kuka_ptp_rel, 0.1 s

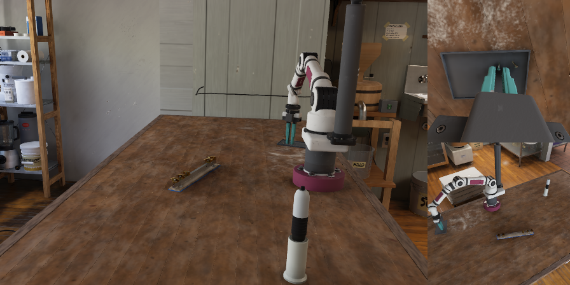R joints 85 64 62 -17 66 -167, 47 -517 15, 2 4 -100, 89 -46 0, 11. Camera 251 1308 470, 8 -96 -25, -100 -9 2

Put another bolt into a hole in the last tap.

GRIP(11.8)
